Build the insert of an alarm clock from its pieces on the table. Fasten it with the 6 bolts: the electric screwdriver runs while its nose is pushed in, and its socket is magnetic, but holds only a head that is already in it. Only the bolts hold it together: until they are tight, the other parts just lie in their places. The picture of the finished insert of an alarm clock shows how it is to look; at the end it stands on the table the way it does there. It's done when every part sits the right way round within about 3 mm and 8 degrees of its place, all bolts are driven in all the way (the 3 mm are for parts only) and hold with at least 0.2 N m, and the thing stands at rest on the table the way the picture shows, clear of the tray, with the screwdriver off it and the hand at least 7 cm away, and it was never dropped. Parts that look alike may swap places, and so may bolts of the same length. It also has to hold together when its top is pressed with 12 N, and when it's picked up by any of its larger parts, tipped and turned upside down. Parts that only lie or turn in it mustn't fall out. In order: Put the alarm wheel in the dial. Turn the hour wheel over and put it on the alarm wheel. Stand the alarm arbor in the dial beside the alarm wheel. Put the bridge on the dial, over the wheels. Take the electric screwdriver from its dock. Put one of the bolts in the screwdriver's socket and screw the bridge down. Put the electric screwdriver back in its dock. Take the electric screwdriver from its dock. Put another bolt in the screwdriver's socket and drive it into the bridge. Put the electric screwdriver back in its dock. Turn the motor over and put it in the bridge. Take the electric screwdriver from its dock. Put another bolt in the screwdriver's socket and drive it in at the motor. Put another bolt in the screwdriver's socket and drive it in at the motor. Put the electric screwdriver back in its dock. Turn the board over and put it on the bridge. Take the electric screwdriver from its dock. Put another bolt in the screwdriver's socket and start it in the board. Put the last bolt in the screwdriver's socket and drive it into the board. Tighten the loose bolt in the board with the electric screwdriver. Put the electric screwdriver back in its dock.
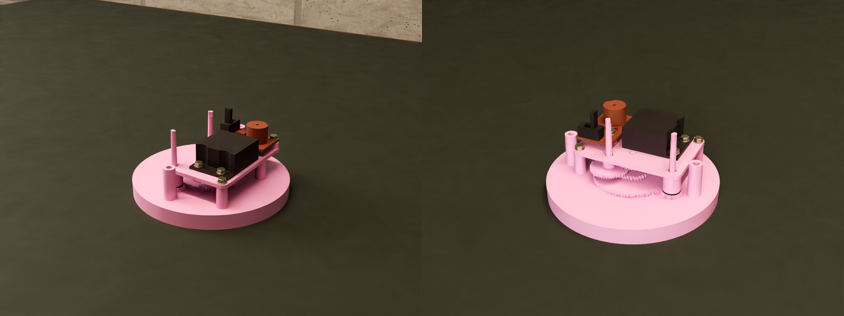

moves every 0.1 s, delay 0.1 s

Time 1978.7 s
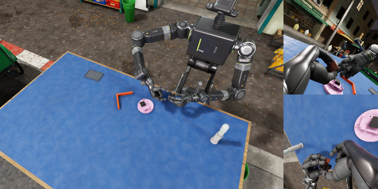C554 R538724410597516482478590461030t515515625i515578626m506543574r490540566l479539560e493684508 L547726409407516534537538585018t516471625i523439625m506437625r490459563l478460557e674748431

hold
hold
Lt500498500r500500501
Lm500501500
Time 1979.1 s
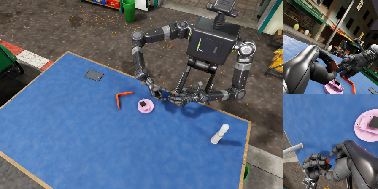C554 R538724410597516482478590461030t515515625i515578626m506543574r490540566l479539560e493684508 L547726409407516534537538585018t515471624i523439625m506437625r490459563l478460557e674748431

hold
Ll500500501
hold
Lt500498499r500500501
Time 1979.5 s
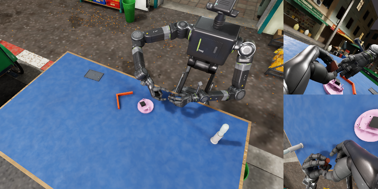C554 R538724410597516482478590461030t515515625i515578626m506543574r490540566l479539560e493684508 L547726409407516534537538585018t515471625i523439625m506437626r490459564l478460558e674748431

hold
hold
hold
hold
